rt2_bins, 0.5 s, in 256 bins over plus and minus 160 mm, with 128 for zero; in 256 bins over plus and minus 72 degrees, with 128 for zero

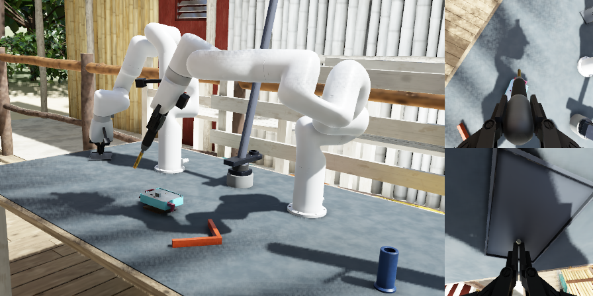R 133 -721 31, -9 -24 -97, 94 -34 0, 2. L 414 -1 288, 9 -47 -88, -89 -44 14, 35. Camera 1287 1016 518, -74 -64 -22, -66 75 4

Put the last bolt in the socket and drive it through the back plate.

0 131 137 163 131 128 129 255 128 128 128 128 128 128 254
